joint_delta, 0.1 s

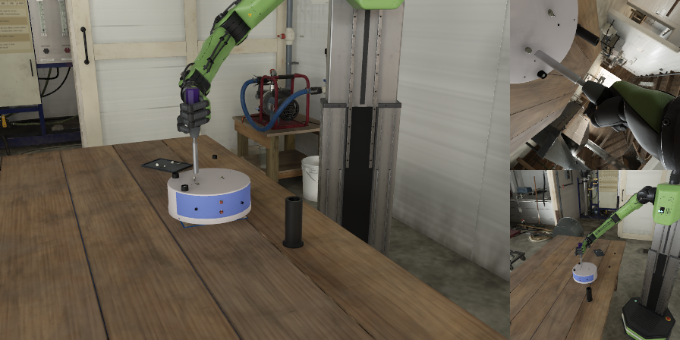R joints -15 50 73 23 -43, 488 -531 256, 84 -53 -14, 51 85 -14, 0, tips 36 65 102, 20 38 69, 6 37 68, -9 33 64. Torso joints 887. Base. Camera 1628 -306 508, -95 -3 -31, -3 100 -1

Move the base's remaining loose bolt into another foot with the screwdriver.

R495503509493505500t498506497i501508485m500508488r499510484 B500500500
